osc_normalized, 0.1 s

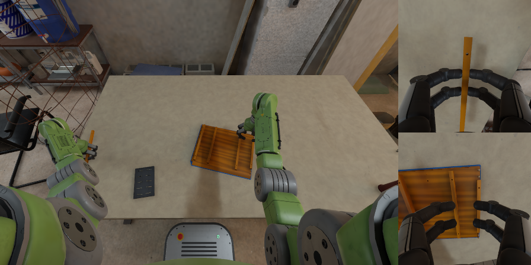R 556 -250 856, 2 -1 -100, -28 -96 0, 30, tips 18 -23 131, 18 23 131, -18 22 130, -18 -23 131. L 481 574 783, 0 1 -100, -21 98 1, 7, tips 18 13 129, 18 -10 128, -18 -11 129, -18 11 129. Base. Head 0 56. Camera 106 3 1571, 56 0 -83, 0 -100 0

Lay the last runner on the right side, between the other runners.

[0.000, 0.000, 0.000, 0.000, 0.000, 0.000, 0.53, 0.000, 0.000, 0.000, 0.000, 0.000, 0.000, 0.000, 0.000, 0.000, 0.000, 0.000, 0.000, 0.016, -0.108, 0.048, 0.001, -0.002, -0.014, 1.00, 0.000, 0.000, 0.000, 0.000, 0.000, 0.000, 0.000, 0.000, 0.000, 0.000, 0.000, 0.000, 0.000, 0.000, 0.000, 0.000, 0.000]
